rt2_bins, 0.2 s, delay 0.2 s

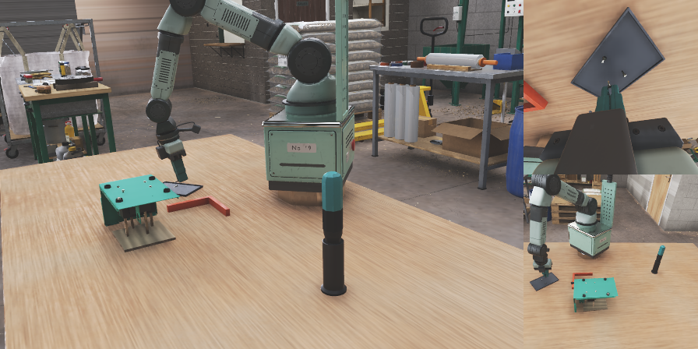R 407 11 42, -15 -14 -98, 69 -72 0, 5. Camera -294 1335 479, 30 -91 -29, -95 -30 -5

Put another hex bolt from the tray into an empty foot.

0 126 140 156 118 137 149 240
